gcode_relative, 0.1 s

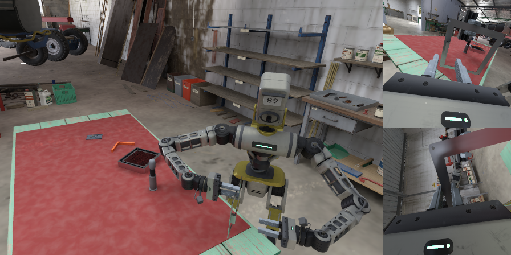R 399 -82 243, 0 100 0, 0 0 -100, 20. L 470 34 166, 0 -100 0, -100 0 0, 39. Base. Camera 1256 -15 894, -87 -27 -40, -31 95 3

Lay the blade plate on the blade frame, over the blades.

T1 G91 G1 X0.0 Y0.0 Z0.0 A0.0 B0.0 C0.0 S0.0
T2 G91 G1 X1.0 Y-6.5 Z0.0 A0.0 B0.0 C-0.5 S27.8
